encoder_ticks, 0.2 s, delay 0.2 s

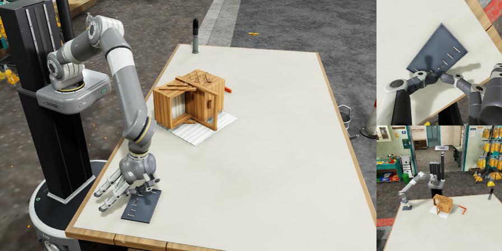R joints 10 53 -28 73 -2 79 63, 622 -293 45, -15 2 -99, -56 -82 7, 5, tips 0 -15 158, 30 123 158, 0 13 160, -30 123 159. Torso joints 656. Base. Camera 1168 -934 855, -40 73 -55, 88 48 0
2162,2654,1730,2879,2027,2952,2766,5,0,-15,158,30,123,158,0,13,160,-30,123,159,656,0,0,2048

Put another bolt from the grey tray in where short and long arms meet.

2053,2615,1628,3016,2155,2761,3091,6,0,-16,158,30,125,157,0,13,160,-30,125,157,656,0,0,2048
